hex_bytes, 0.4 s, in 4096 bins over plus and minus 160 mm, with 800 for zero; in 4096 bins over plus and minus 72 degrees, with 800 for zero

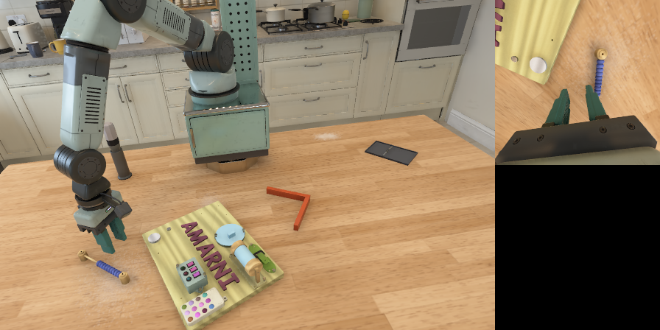R -352 521 506, 0 100 0, -32 0 -95, 32. Camera 575, -4 54 84, 100 7 0

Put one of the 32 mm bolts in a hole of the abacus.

C025F97EB7F67FB6ECAFA
